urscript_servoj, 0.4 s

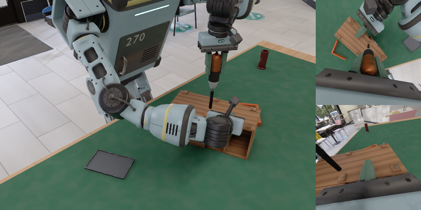R joints 78 15 -54 54 118 -82 -88, 546 -6 151, -32 87 -36, 94 35 1, 0. L joints 123 5 -87 81 100 -96 41, 480 -38 314, 0 0 -100, -57 -82 0, 34. Torso joints 444. Base. Camera 945 -726 752, -59 56 -58, 69 72 -1
servoj([1.3673, 0.2637, -0.9458, 0.9427, 2.0643, -1.4303, -1.5437]) # right
rq_move(255) # right
servoj([2.1510, 0.0918, -1.5133, 1.4114, 1.7454, -1.6723, 0.7241]) # left
rq_move(177) # left
set_torso([0.444])
set_base([0.000, 0.000, 0.0000])

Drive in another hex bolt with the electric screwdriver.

servoj([1.3722, 0.2708, -0.9473, 0.9574, 2.0586, -1.4275, -1.5331]) # right
servoj([2.1737, 0.3192, -1.5009, 1.6752, 1.7810, -1.6879, 0.7659]) # left
rq_move(201) # left
set_torso([0.441])
